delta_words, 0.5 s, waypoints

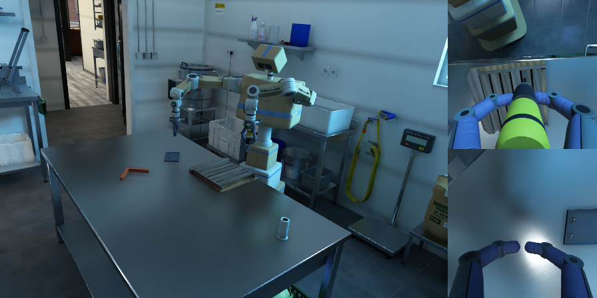R -289 805 2224, 1 100 0, 0 0 -100, 6, tips 0 -11 130, 0 11 131. L 192 684 1847, 1 100 1, 60 0 -80, 23, tips 0 22 130, 0 -18 130. Base. Camera 894, 3 37 93, 100 -7 0

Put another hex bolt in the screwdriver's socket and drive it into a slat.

R near 1 tipaway 0 close 1t500500500i500500500 L left 21 down 12 away 18 tipaway 5 tipright 4 close 15t500480487i500528480 B500500500
